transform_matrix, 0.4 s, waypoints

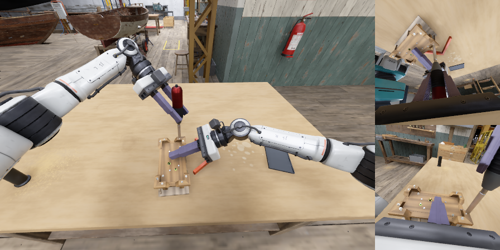R 446 42 847, -5 89 -46, 100 5 0, 0. L 523 7 979, -36 -63 -69, 87 -50 0, 36. Base. Camera 152 -3 1276, 73 -2 -68, -3 -100 0
right matrix: -0.027 0.999 -0.045 0.446 0.456 0.053 0.888 0.042 0.890 0.004 -0.457 0.847; gripper: 0.000
left matrix: 0.346 0.866 -0.362 0.523 0.597 -0.501 -0.627 0.007 -0.724 0.001 -0.690 0.979; gripper: 0.036
base: 0.000 0.000 0.000

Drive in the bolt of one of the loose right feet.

right matrix: -0.026 0.999 -0.048 0.445 0.468 0.054 0.882 0.041 0.883 0.000 -0.469 0.841
left matrix: 0.345 0.866 -0.363 0.522 0.596 -0.501 -0.627 0.006 -0.725 0.000 -0.689 0.983; gripper: 0.000
